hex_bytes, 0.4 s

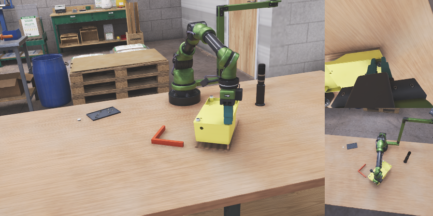R 201 476 1016, 0 100 0, -29 0 -96, 16. Camera 604, -3 38 93, 100 7 0

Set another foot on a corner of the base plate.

7FF7FF825800800800AAE
